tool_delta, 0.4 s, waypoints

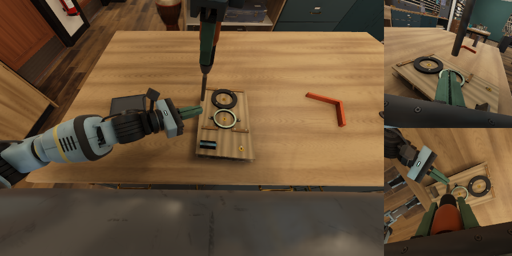R 32 155 275, -3 100 1, 27 0 96, 37. L 19 340 270, 90 16 41, 42 -1 -91, 2. Base. Camera 453, 0 86 51, 100 0 0

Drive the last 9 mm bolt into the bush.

R500499503500500500464 L500500500500500500498 B500500500
